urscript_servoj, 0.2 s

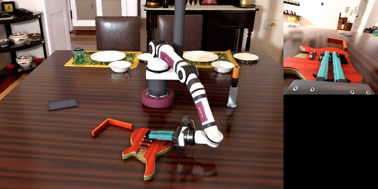R joints -24 90 46 -108 142 -92, 404 -16 805, -28 -95 -15, -96 27 5, 10. Camera 1430 4 1467, -90 -6 -42, -6 100 -1
servoj([-0.4270, 1.5646, 0.8027, -1.8891, 2.4784, -1.6109])
rq_move(222)

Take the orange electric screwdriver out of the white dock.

servoj([-0.4270, 1.5442, 0.8259, -1.8856, 2.4749, -1.6058])
